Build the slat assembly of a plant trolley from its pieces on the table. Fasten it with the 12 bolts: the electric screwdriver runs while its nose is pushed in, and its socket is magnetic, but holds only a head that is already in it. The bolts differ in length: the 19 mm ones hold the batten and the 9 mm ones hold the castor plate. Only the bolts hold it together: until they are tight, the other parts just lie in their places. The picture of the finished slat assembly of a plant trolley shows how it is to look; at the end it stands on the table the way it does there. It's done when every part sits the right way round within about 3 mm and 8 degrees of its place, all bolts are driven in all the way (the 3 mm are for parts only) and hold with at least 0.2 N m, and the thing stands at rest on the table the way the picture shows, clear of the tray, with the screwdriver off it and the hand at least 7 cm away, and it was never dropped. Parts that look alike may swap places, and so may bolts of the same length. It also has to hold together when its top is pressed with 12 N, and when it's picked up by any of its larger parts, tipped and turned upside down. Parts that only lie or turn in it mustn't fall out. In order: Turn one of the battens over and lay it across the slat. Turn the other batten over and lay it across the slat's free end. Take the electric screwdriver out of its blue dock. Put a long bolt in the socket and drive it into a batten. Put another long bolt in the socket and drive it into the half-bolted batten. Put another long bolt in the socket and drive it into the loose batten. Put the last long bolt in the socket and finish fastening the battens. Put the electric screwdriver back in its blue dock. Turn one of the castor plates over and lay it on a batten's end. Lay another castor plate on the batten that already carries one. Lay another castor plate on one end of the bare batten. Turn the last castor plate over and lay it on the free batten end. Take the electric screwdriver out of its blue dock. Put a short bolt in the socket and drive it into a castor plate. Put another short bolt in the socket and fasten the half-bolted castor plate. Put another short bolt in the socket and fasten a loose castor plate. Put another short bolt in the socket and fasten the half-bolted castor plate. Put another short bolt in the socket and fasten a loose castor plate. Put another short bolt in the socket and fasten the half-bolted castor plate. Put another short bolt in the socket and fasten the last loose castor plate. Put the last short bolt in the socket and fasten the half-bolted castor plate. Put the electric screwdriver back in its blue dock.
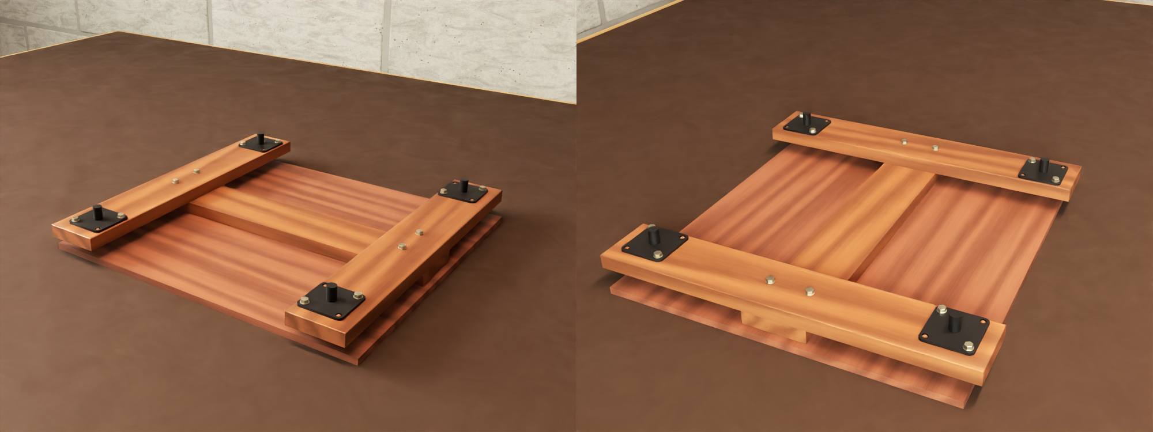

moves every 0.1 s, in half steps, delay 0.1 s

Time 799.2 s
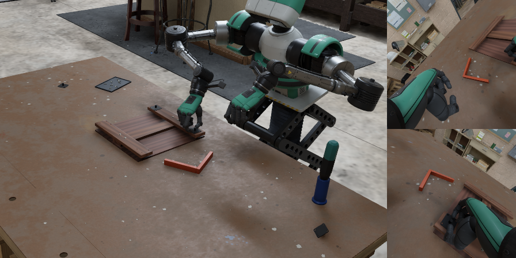C528 R512731686513598486437498422009t518530606i518564607m506543573r490540565l479539558e491676792 L548695632499600500591501542009t518470607i518436607m506456574r490460566l478461559e652668647

hold
Rm500500501
hold
hold
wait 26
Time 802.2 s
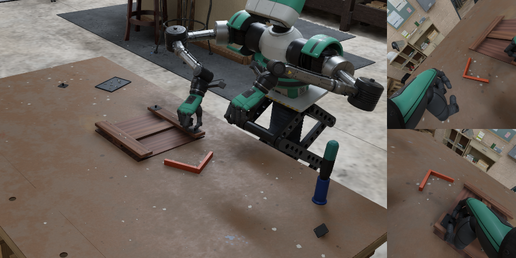C528 R512731686513598486437498422008t518530607i518564608m506543574r490540566l478539559e491676792 L548695632499600500591501542009t518470607i518436607m506456574r490460566l478461559e652668647

hold
hold
hold
hold
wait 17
